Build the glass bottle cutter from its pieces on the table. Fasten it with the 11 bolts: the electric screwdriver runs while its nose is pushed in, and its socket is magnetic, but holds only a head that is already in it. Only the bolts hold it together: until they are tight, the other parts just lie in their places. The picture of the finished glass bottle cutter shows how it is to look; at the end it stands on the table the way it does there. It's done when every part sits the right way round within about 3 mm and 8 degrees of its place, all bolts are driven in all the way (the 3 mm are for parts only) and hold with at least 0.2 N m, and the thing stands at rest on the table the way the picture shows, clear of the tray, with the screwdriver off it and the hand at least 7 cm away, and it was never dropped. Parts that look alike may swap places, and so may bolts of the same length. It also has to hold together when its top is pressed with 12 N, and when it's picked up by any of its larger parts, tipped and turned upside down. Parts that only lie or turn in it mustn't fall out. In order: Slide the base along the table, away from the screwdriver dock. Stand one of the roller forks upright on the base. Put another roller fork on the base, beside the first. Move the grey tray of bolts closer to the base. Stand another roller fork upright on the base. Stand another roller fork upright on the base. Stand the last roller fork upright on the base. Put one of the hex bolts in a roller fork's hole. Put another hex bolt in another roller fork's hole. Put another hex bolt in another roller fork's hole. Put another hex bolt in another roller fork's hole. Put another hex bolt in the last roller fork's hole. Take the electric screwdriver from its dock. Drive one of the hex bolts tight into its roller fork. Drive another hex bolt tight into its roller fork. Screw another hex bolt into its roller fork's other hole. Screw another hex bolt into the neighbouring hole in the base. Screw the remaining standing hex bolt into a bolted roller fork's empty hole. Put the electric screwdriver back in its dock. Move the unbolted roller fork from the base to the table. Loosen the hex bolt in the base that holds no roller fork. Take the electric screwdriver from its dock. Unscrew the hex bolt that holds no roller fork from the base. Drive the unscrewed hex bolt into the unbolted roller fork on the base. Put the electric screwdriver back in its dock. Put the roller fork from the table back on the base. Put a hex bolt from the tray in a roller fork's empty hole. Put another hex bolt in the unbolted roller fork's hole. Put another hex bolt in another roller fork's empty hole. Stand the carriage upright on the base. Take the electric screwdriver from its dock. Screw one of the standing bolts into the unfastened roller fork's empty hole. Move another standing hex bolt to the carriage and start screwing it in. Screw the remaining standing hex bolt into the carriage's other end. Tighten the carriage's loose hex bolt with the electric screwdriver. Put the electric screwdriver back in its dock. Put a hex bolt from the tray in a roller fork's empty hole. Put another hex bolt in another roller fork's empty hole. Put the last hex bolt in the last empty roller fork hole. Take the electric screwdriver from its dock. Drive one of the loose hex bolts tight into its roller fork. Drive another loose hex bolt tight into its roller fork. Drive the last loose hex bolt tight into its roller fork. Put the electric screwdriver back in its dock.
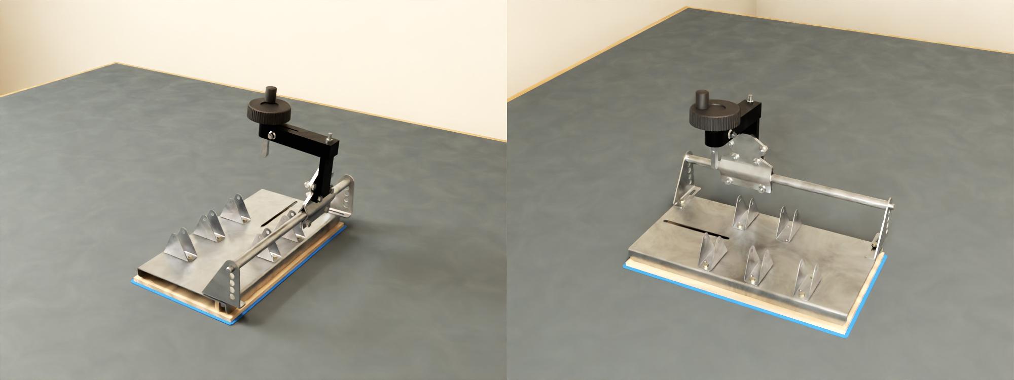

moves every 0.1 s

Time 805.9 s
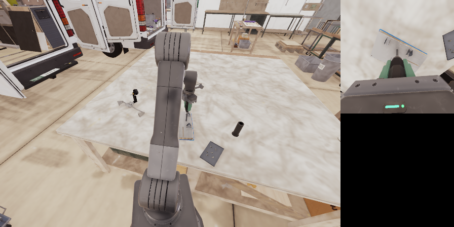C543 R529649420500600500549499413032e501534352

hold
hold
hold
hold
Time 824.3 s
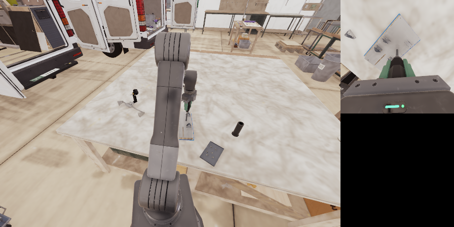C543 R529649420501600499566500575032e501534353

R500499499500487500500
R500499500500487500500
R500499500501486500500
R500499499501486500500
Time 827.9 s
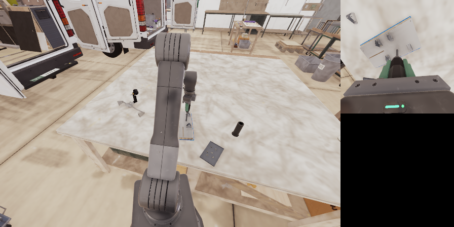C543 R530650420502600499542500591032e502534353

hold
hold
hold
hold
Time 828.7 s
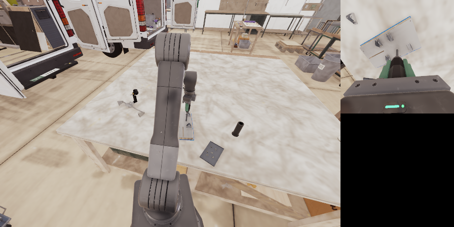C543 R530650420502600499542500591032e502534353

R499502499500485500500
R499502499500463501500
R499502499500448501500
R498502499500444501500
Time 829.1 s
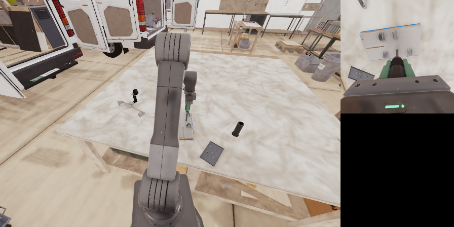C543 R530650421502600499498501600032e502534353

R498502499500443501500
R498502499500443501500
R499502499499443501500
R499503499499442501500
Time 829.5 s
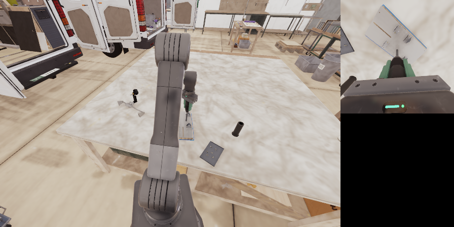C543 R529650421502600500432501574032e501534353

R498503499499442501500
R498503499500443500500
R498502499500443500500
R499502499500443501500
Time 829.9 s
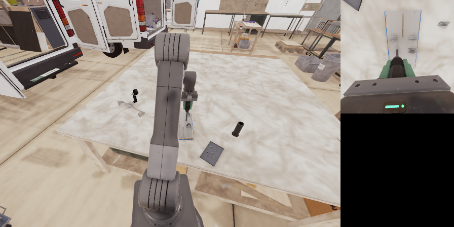C543 R529650421502600500401502488032e501535353

R499502498500443501500
R500503498500443501500
R500502498500442500500
R500502498500442500500
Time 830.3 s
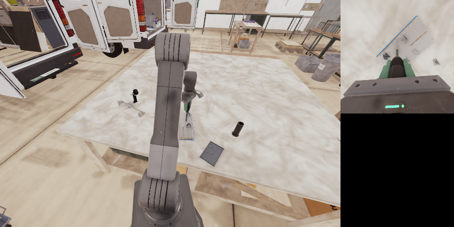C543 R529650421501600500434500425032e501534353

R500502498500443500500
R500503499500443500500
R500503499500443500500
R500503499500443500500
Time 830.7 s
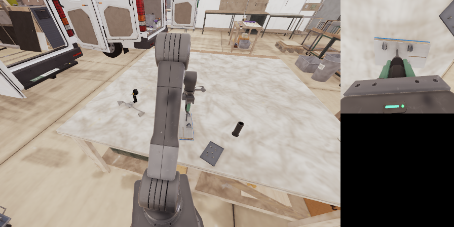C543 R529650421501600499522499402032e502535353

R500502499501457500500
R500502499501479499500
hold
hold
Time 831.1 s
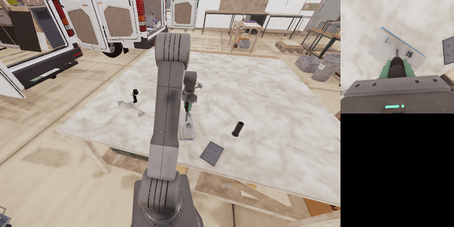C543 R529650421501600499557499418032e501534353

hold
hold
hold
R500500499
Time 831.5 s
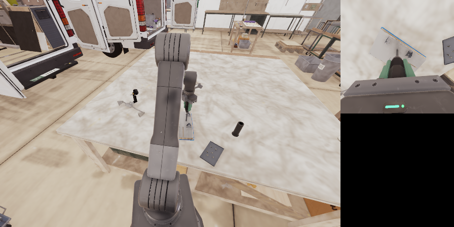C543 R529650421501600499558499418032e501534353

R500499499
R500499499
R500499499
hold
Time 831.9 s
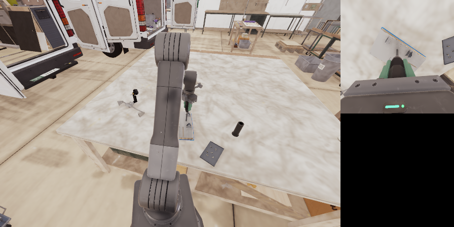C543 R529649420501600499557499418032e501534353

hold
hold
hold
hold
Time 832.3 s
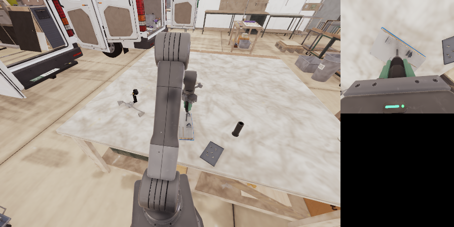C543 R529649420501600499557499418032e501534353

hold
hold
hold
hold
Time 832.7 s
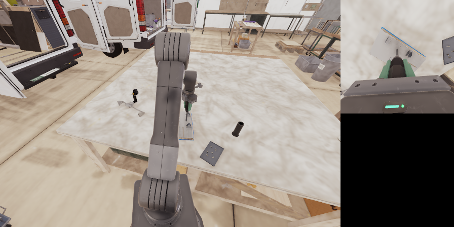C543 R529649420501600499557499418032e501534353

hold
hold
hold
hold
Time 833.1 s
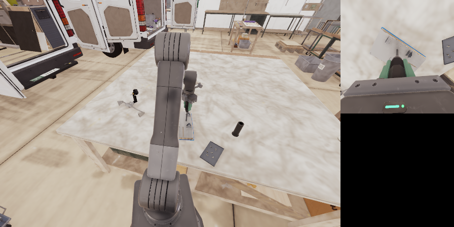C543 R529649420501600499557499418032e501534353

hold
hold
hold
hold
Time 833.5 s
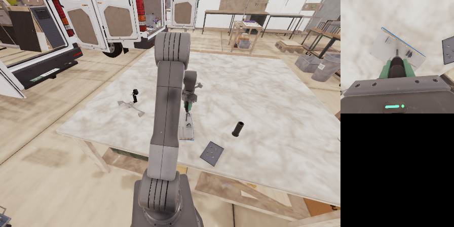C543 R529649420501600499557499418032e501534353

hold
hold
hold
hold
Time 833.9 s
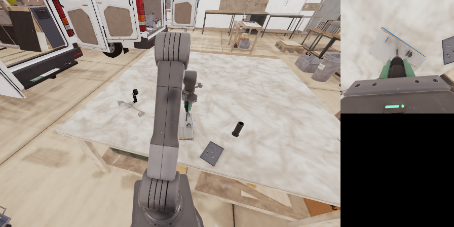C543 R529649420501600499558499418032e501534353

hold
hold
hold
hold
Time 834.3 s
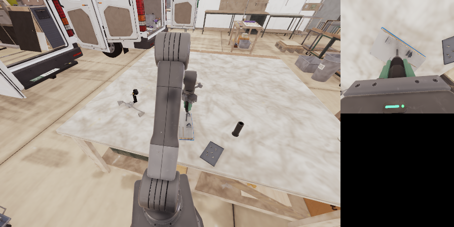C543 R529649420501600499558499418032e501534353

hold
hold
hold
hold
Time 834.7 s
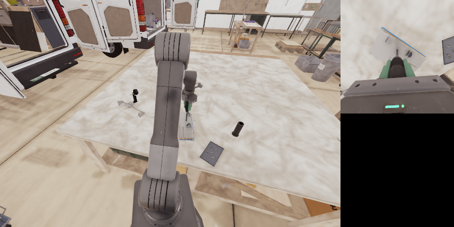C543 R529649420501600499558499418032e501534353

hold
hold
hold
hold
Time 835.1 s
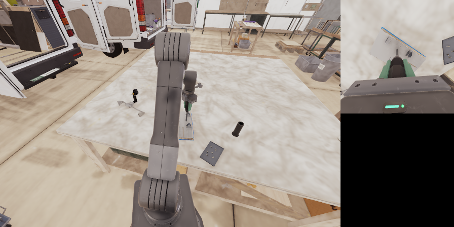C543 R529649420501600499558499418032e501534353

hold
hold
hold
hold
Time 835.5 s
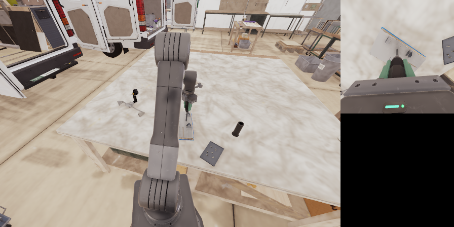C543 R529649420501600499558499418032e501534353

hold
hold
hold
hold
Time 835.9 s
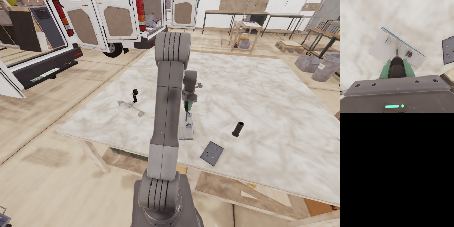C543 R529649420501600499558499418032e501534353

hold
hold
hold
hold
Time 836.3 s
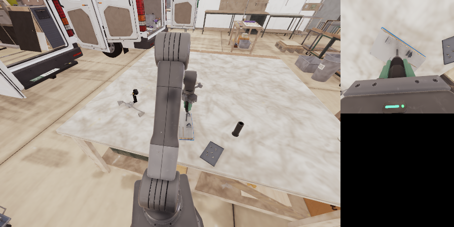C543 R529649420501600499558499418032e501534353

hold
hold
hold
hold
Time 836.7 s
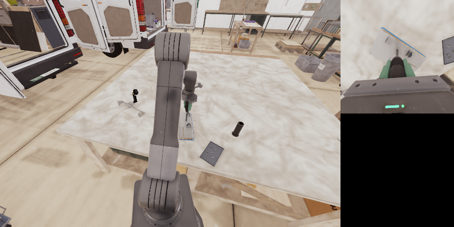C543 R529649420501600499558499418032e501534353

hold
hold
hold
hold
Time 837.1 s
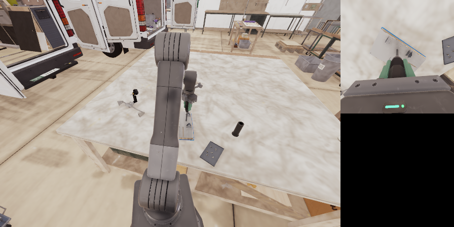C543 R529649420501600499558499418032e501534353

hold
hold
hold
hold
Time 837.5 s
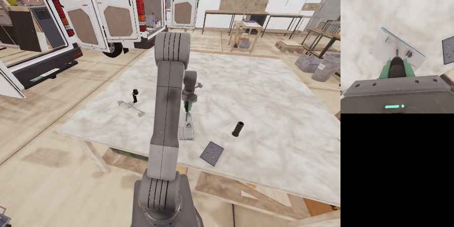C543 R529649420501600499558499418032e501534353

hold
hold
hold
hold
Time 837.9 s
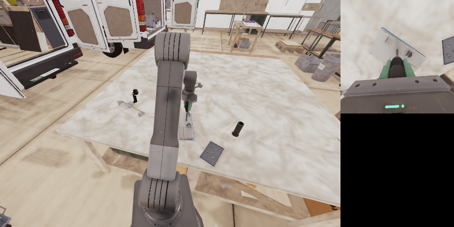C543 R529649420501600499558499418032e501534353

hold
R500499499
R500498499
R500497499
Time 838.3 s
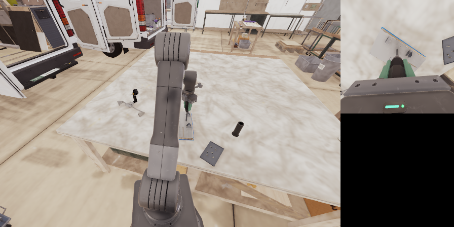C543 R529649420501600499557499418032e501534352

R500495500
R500493500
R500491500
R500491499
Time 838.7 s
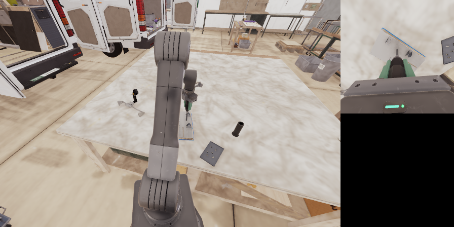C543 R529648420501600500557499418032e501533351

R500490498
R502490498
R508488496
R518483493
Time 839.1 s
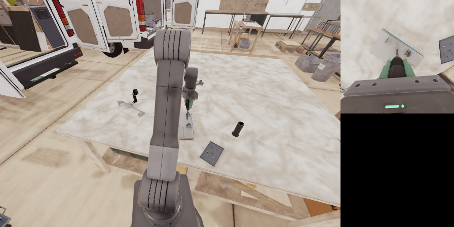C543 R531644420501600500557499418032e502532349

R528478490
R538475488500500501500
R543474487
R543473485
